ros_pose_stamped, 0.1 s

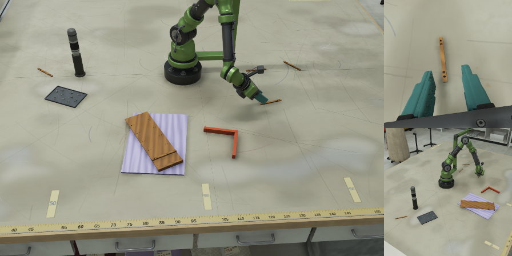R 244 306 53, -19 69 -70, 96 28 1, 40. Camera 1506 -97 1079, -73 7 -68, 8 100 2
pose: {position: {x: 0.2438, y: 0.3065, z: 0.0535}, orientation: {x: -0.553, y: -0.737, z: -0.236, w: 0.308}}
gripper: {position: 0.0398}

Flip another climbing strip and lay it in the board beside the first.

pose: {position: {x: 0.2302, y: 0.3251, z: 0.0497}, orientation: {x: -0.553, y: -0.728, z: -0.245, w: 0.323}}
